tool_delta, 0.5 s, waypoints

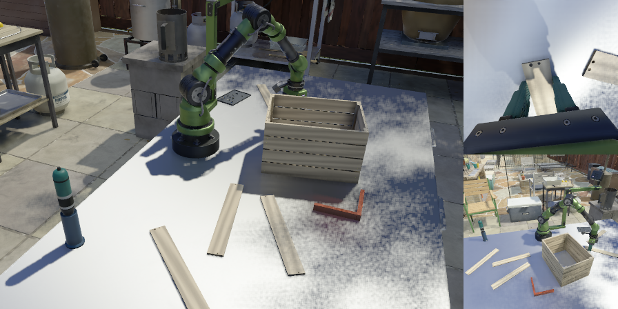R 272 731 1541, 0 100 0, -54 0 84, 42. Camera 745, 2 51 86, 100 -3 0

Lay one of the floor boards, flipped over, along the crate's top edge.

R499500484499501500490
